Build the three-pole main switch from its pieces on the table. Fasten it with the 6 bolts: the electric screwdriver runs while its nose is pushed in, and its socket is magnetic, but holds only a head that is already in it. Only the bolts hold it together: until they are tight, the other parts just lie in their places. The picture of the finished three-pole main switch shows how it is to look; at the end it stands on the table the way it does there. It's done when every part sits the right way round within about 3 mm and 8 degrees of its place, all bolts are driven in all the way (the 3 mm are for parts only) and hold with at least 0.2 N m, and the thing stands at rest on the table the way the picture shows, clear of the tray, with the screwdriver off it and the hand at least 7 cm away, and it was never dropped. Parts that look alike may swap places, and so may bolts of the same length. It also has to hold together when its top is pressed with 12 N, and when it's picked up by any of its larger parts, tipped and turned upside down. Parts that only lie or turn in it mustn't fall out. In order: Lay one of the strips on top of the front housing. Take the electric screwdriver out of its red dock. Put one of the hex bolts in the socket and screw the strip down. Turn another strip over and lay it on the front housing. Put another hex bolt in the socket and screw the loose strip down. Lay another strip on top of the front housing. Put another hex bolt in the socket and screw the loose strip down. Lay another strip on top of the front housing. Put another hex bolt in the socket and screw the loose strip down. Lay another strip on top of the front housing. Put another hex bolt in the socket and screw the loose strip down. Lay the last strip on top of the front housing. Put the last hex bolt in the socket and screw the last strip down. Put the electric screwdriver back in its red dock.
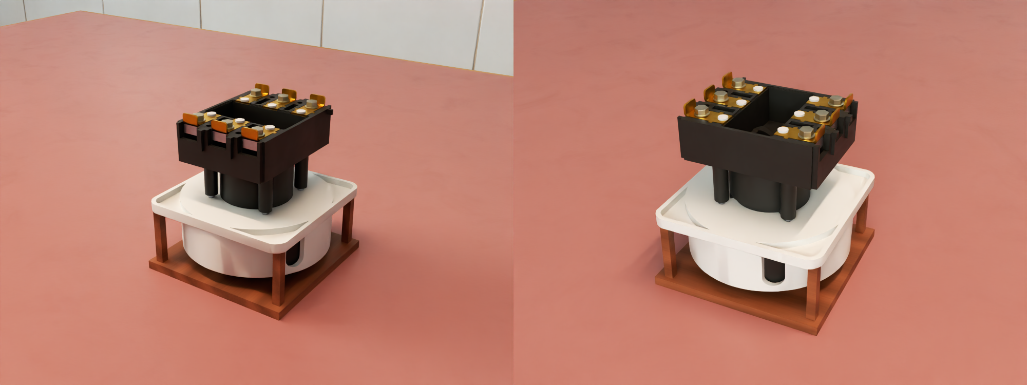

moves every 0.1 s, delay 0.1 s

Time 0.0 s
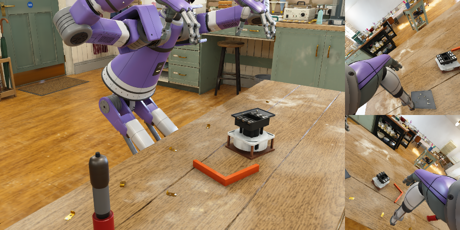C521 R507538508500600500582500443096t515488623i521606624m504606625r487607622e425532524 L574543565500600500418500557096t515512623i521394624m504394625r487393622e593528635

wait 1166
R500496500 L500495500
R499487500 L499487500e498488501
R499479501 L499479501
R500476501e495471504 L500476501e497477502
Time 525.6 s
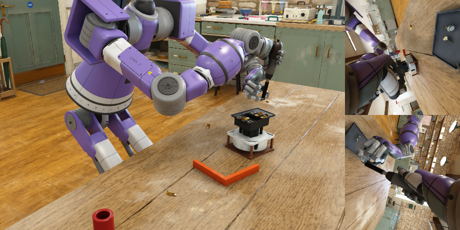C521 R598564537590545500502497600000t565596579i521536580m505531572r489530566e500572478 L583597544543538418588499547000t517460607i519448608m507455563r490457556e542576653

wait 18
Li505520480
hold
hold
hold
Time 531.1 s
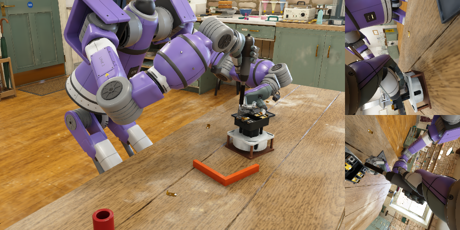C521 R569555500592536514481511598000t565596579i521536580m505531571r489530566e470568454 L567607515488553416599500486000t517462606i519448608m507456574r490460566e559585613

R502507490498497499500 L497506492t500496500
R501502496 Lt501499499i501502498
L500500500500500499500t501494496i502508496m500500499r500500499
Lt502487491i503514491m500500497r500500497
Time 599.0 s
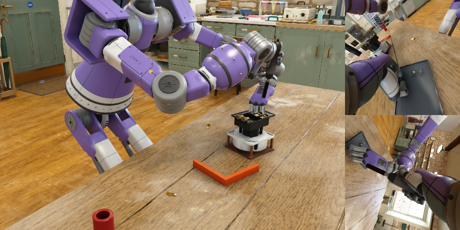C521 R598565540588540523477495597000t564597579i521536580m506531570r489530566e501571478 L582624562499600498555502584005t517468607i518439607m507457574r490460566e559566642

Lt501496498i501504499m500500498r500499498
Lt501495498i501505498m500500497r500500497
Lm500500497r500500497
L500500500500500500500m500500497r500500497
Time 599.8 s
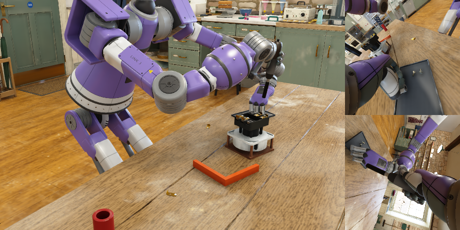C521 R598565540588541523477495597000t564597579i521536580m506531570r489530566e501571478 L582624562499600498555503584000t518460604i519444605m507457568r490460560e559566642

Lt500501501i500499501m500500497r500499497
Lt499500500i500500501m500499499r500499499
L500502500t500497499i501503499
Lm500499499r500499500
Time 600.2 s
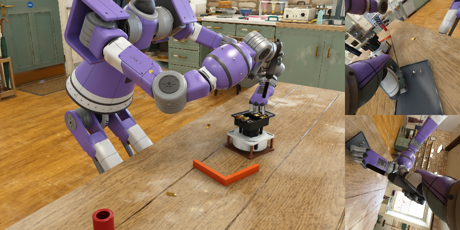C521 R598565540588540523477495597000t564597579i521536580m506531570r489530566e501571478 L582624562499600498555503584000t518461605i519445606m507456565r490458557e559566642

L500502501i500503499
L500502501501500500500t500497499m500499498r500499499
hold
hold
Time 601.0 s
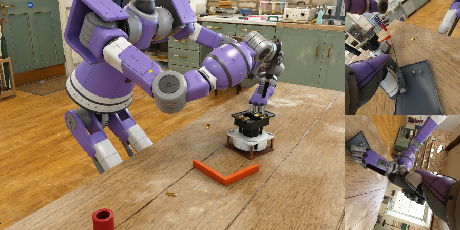C521 R598565540588540523477495597000t564597579i521536580m506531570r489530566e501571478 L582624562499600498555502584000t518460605i520445607m507455563r490457556e559566642

Li503517488r500500499
Lt503482488i503517488m500499499
Lr500499499
hold
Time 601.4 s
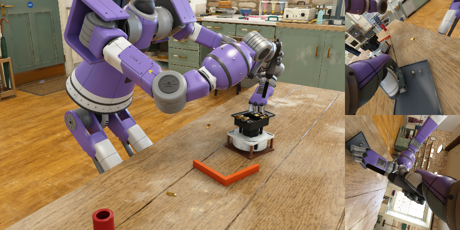C521 R598565541588540523477495597000t564597579i521536580m506531570r489530566e501571478 L581624562499600498555502583000t517459605i519446607m507455563r490457556e559566642

hold
L501499499
L501496499
L501494500
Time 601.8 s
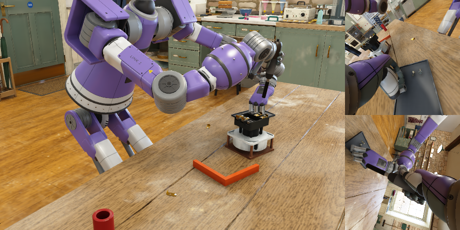C521 R598565540588540523477495597000t564597579i521536580m506531570r489530566e501571478 L582624562499600498555502583000t517459605i519446607m507455563r490457556e559566642

L500493500
L500495500
hold
hold
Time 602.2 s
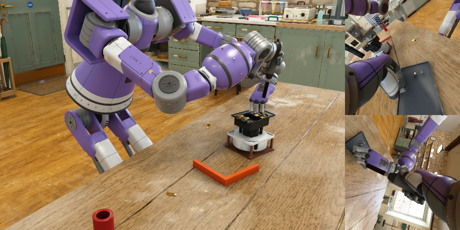C521 R598565540588540523477495597000t564597579i521536580m506531570r489530566e501571478 L582622562499600498555502584000t517459605i519446607m507455563r490457556e559565642

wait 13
L499494499
L499486498499501499500
L499483497496504495500
L499486496493507492500
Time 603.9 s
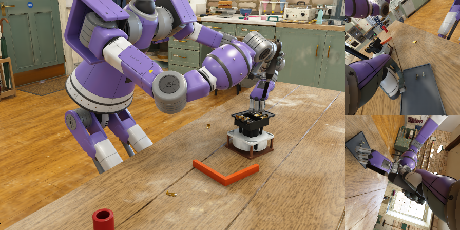C521 R598565540588540523477495597000t564597579i521536580m506531570r489530566e501571478 L582618561500600497556502583000t517459605i519446607m507455563r490457556e559564642

L498490496491509490500t504482488
L498492497489510489500
L498493497489510489500
L499493497488510489500
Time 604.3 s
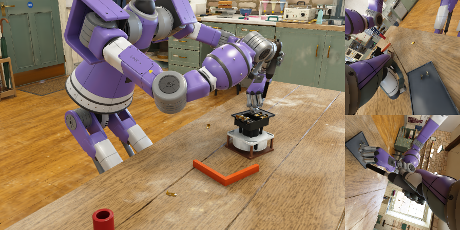C521 R598565540588540523477495597000t564597579i521536580m506531570r489530566e501571478 L581614559514597482567504574000t517459605i519446607m507455563r490457556e558561646

L499495496488510489500
L499495497487510490500
L499495497487510491500
L499496497487510491500
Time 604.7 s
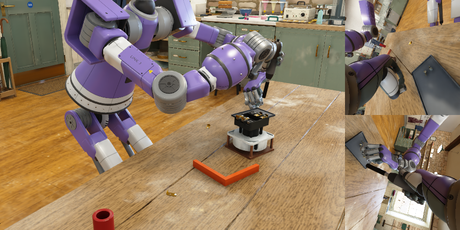C521 R598565540588540523477495597000t564597579i521536580m506531570r489530566e501571478 L582611557525589462578505563000t518459605i519446607m507455563r490457556e555559650

L500496496486510491500
L500496496486510492500
L500496496486510493500e497502502
L500497496486511493500
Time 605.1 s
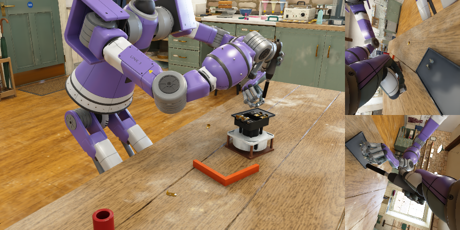C521 R598565540588540523477495597000t564597579i521536580m506531570r489530566e501571478 L582608554529576442587505550000t518459605i519446607m507455563r490457556e553559653

L501497496485510493500
L500496495485510494500
L501495494485510495500
L501495493485510495500
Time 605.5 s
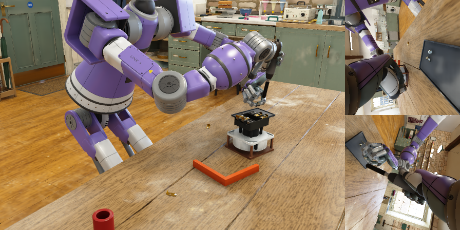C521 R598565540588540523477495597000t564597579i521536580m506531570r489530566e501571478 L582606552525559423594506535000t518459605i519446607m507455563r490457556e551563653

L502493490486510496500
L502491486487509497500e499526482
L502489484491506498500
L502489485
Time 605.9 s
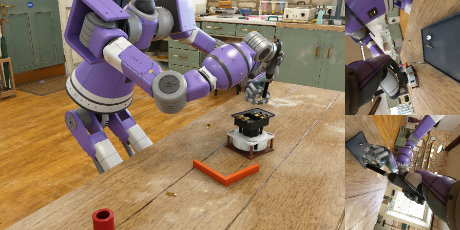C521 R598565540588541523477495597000t564597579i521536580m506531570r489530566e501571478 L582602547516541410598506521000t518459605i519446607m507455563r490457556e550572647

L502491489
L501496495
L500499500
hold
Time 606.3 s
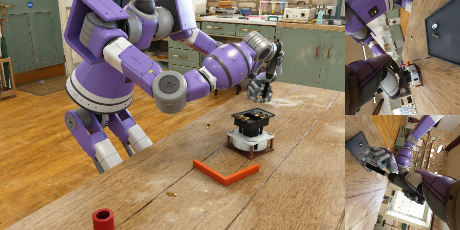C521 R598565540588540523477495597000t564597579i521536580m506531570r489530566e501571478 L583599543515539409598506519000t518459605i519446607m507455563r490457556e552575643

hold
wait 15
L500500500499500500500
R500499501500498500500 L500500500498502500500
R499499501500495500500 L500500500497505501500
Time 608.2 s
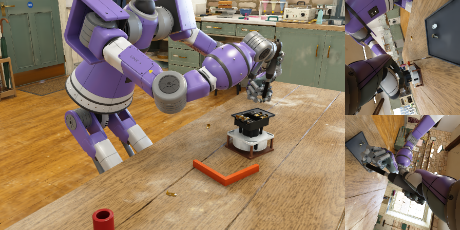C521 R598565540588540524477495597000t564597579i521536580m506531570r489530566e501571478 L583599543515539409598506519000t518459605i519446607m507455563r490457556e552575644

R499499502501492499500 L501500500496508501500
R500499502501490499500 L502501500495510501500e503514481
R499499504501488499500 L502501500494511502500
R499498504501489498500 L501501499494510502500e504513478
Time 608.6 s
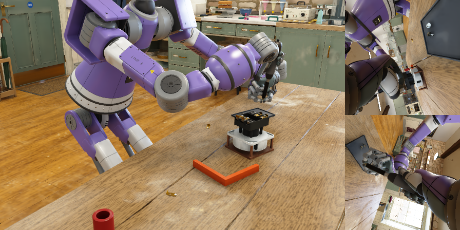C521 R598565542585539535464494593000t564597579i521536580m506531570r489530566e502571480 L583599543503532405599509506000t518459605i519446607m507455563r490457556e553579638

R500499502501492499500 L501501499495507501500
R500499501501495500500 L500501500497505501500
R500499500500498500500
hold
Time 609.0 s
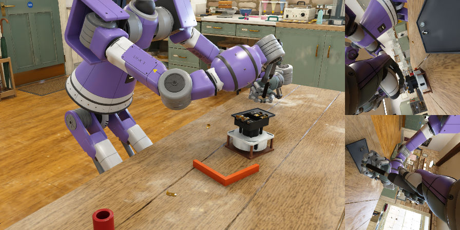C521 R597565543582536545454494589000t564597579i521536580m506531570r489530566e505570483 L583599543493526404599511496000t518459605i519446607m507455563r490457556e554582631

hold
hold
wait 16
L500499499497498500500
L500498498494496500500e492509500
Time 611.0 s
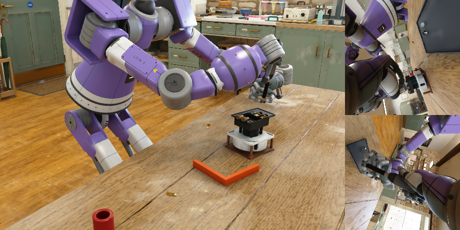C521 R598565543582536545454494589000t564597579i521536580m506531570r489530566e505570483 L583599543493527404599511496000t518459605i519446607m507455563r490457556e555582631

L500497498492497500500e489514496
L500497499492498500500e489515492
L500499500494499500500
L500499500e495507495
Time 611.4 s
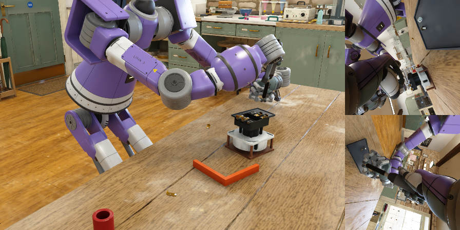C521 R598565543582536545454494589000t564597579i521536580m506531570r489530566e505570483 L583598542497517401599510499000t518459605i519446607m507455563r490457556e551587630

L500499499
hold
L500499499501500500500
L500499499502500500500
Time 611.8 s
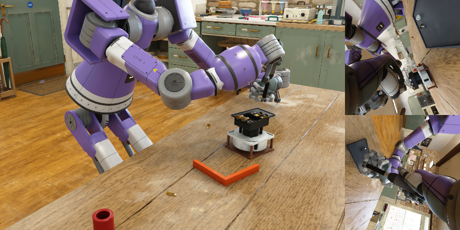C521 R598565543582536544454494589000t564597579i521536580m506531570r489530566e505570483 L583597542498514401599510499000t518459605i519446607m507455563r490457556e549589628

L500499500505504500500
L501499500507508500500
L501499500509508500500
L500499500509506500500
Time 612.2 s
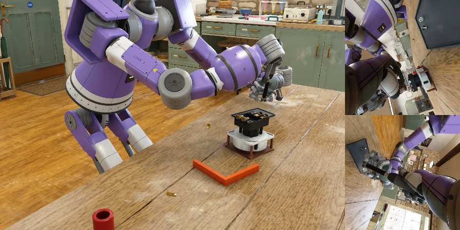C521 R598565543582536544454494589000t564597579i521536580m506530570r489530566e505570483 L583597542492520402599510494000t518459605i519446607m507455563r490457556e552587627

L499498500507499499500
L499498500505491499500
R499500501 L499499501503487498500
L499499501501487498500
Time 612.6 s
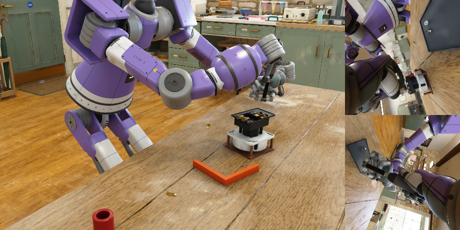C521 R598565543582536545454494589000t564596579i521536580m506530570r489530566e505570483 L583597542493531405599511496000t518459605i519446607m507455563r490457556e553585628

L500500500500496500500
L501500500499507501500
L501500499499508501500
Li504517487
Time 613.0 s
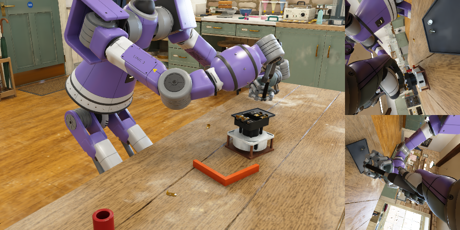C521 R597565543582536544454494589000t564596579i521536580m506530570r489530566e504570483 L583597542499531405600510502000t518459605i519446607m507455563r490457556e552585631

hold
hold
hold
hold
hold
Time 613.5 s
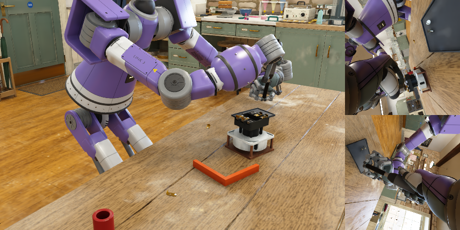C521 R597565543582536544454494589000t564596579i521535580m506530570r489530566e505570483 L583597542496531405600510500000t518459605i519446607m507455563r490457556e553585629

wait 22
Lt503487492i503514491
Lt501495497i501505497
Lt500501500i500499500
Lt500501500
Lt500502500i500498500
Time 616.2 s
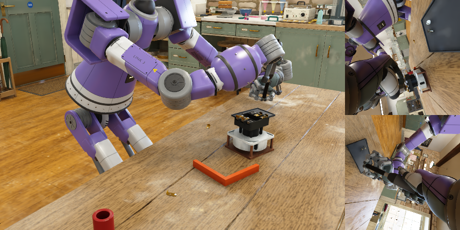C521 R597565543582536544454494589000t564596579i521535580m506530570r489530566e505570483 L583597542496531405600510500000t518459605i519445607m507455563r490457556e553585629

Lt500503500i500497500
Lt500506501i499494500m500501502r500501502
Lt500506500m500501505r500501505
Lt500505501m500500506r500501505
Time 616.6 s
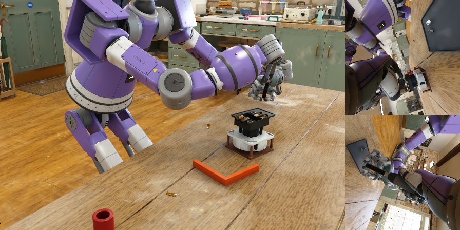C521 R597565543582536545454494589000t564596579i521536580m506530570r489530566e504570483 L583597542496531405599510500001t518464606i518440607m507455564r490457557e553585629

Li500499501m499500506r500501505
Lm499500505r500501505
L500501500m500501504r500502504
L500502500m500501503
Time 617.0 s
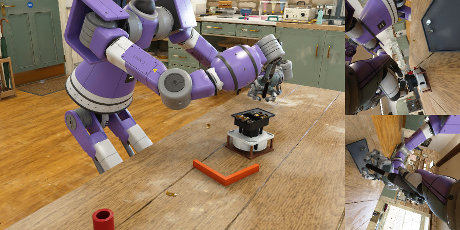C521 R597565543582536545454494589000t564596579i521536580m506530570r489530566e504570483 L583597542496531405599510499006t518468607i518438608m506456571r490459564e553585629

L499503501m500500502
L499505502r500500501
L499506504
R500498500 L500506505
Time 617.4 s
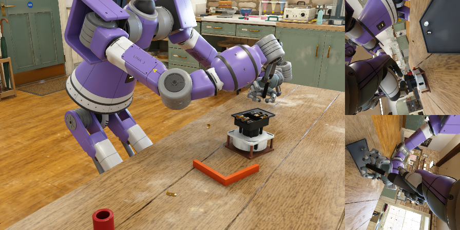C521 R597565543582536545454494589000t564596579i521536580m506530570r489530566e504570483 L583599543496531405599510499006t518468607i518438608m506456574r490460566e552586629

R497492498 L505503497501501499500
R492485497 L510500485503502499500
R479483494499502500500 L512500470505503498500
R466484491498503499500 L511502460506504497500
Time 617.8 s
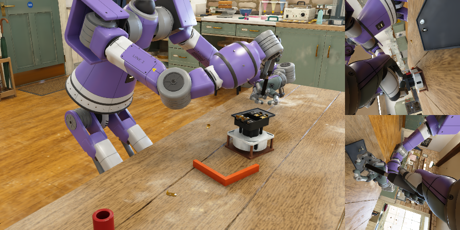C521 R595561542582536544455495589000t565596579i521535580m506530570r489530566e504569482 L586600539495534406600509498006t518468607i518438608m506456574r490460566e554586626

R458487490498504499500 L502503454508504496500e517493460
R456491485497505499500e465505468 L491505454509505496500t500497500i500503500
R457494480497506499500 L476507463509505496500t500495500i501505500
R460496474497506499500 L464508473508505495500i501505500
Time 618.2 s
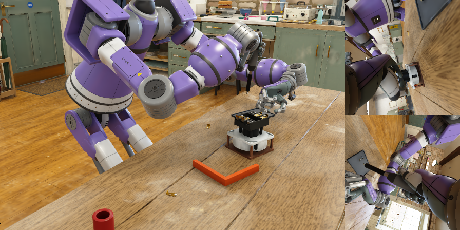C521 R578556536586536536461499592000t564596579i521535580m506530570r489530567e493571470 L585602521489544411599505491003t518466607i518440608m506456574r490460566e561583609

R467497467497505499500 L459509484507504495500i501505500
R474498460497506498500 L460510489506503497500i500505500
R484500457496506499500e467496481 L472511491503502498500t500499500i500505500
R492501455496506499500 L484510492501502499500t500498500
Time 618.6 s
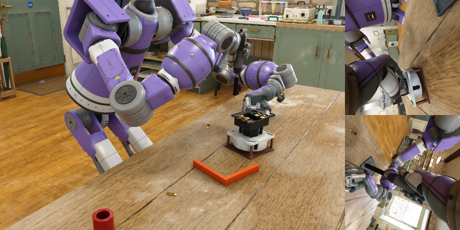C521 R565555521590534527470504595000t564596579i521535580m506530570r489530567e477572459 L568607514488553416599500486000t518463607i519446608m506456574r490460566e559587607

R499502457497505499500 L494506496t500496499i500502499
R502505461497505500500 L498502499t500495499
R503507473498503500500 Lt500500499
R502508484499502500500 Lt500496497i501506496m500500499r500500499
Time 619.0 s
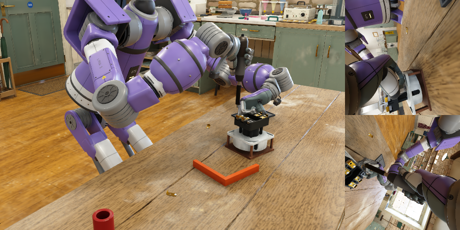C521 R565556503592534518477509597000t564596579i521535580m506530570r489530567e467571455 L566609512487554417599500485000t518460607i519448608m506456574r490460566e557588606

R501506493 Lt502489493i503513492m500500497r500500497
Lt503482488i504517487m500500497
Lt503481487i504517487m500500497r500500497
Lt503480487m500500497r500500497
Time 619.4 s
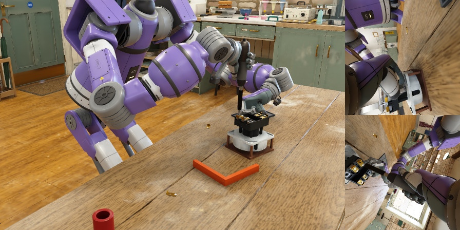C521 R565559501593534518478510597000t564596579i521535580m506530570r489530567e465572455 L566609512487554417599500485000t518460606i519450607m506456571r490460563e557588606

Lm500500497r500500497
Lt503482488i504516488m500500497r500500497
L500501500t502484490i503514490m500500497r500499497
L500502500t502486491i503513491m500500497r500499497
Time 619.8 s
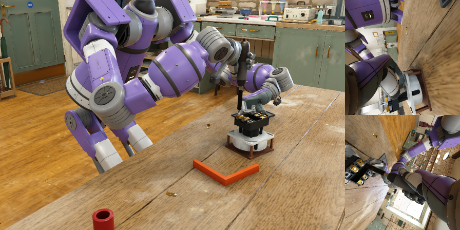C521 R565559501593534517478510597000t564596579i521535580m506530570r489530567e465572455 L566609512487554417599500485000t518459606i519450607m506456567r490460560e557588606

L500502500t502487492i503512492m500500497
Lt502488492i503511492r500499498
L500501500t502488493i502510493m500499498
L500502500t502489493r500499499
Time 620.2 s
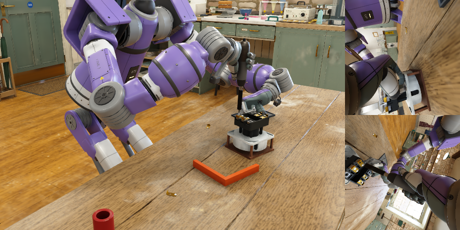C521 R565559501593534517478510597000t564596579i521535580m506530570r489530567e465572455 L566610512487554417599500485000t517459606i519450607m506456564r490458557e557588606

L500502500i502510494r500499499
L500503500
L500504500t501490494i501509494
L500505500i502509494
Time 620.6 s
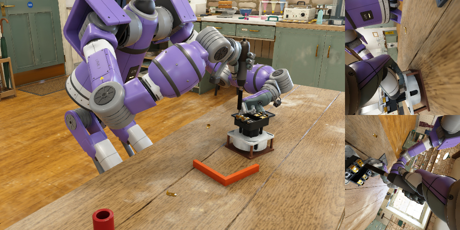C521 R565559501593534517478510597000t564596579i521535580m506530570r489530567e465572455 L566610512487554417599500484000t518459606i520450607m506455563r490457555e557589606

L500507500
L500509501
hold
L499508500
hold
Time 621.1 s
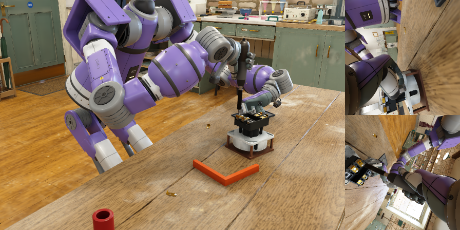C521 R565559501593534517478510597000t564596579i521535580m506530570r489530567e465572455 L566611512487553416599500485000t517459606i519450607m506455563r490457555e557589606

hold
hold
hold
hold
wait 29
